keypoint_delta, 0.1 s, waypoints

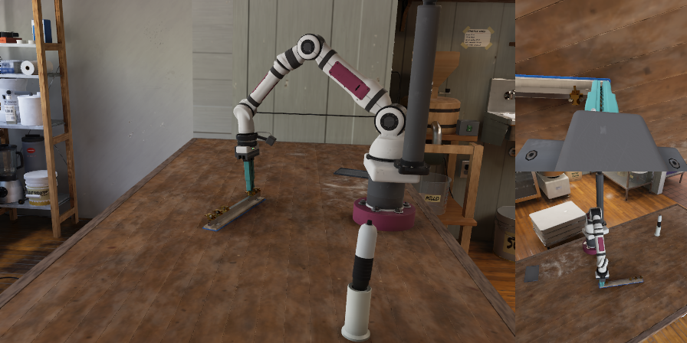R -12 432 1456, 9 100 -3, 46 -1 89, 2. Camera 470, 1 25 97, 100 -2 0

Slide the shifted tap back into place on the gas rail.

R513497493477502516472502508
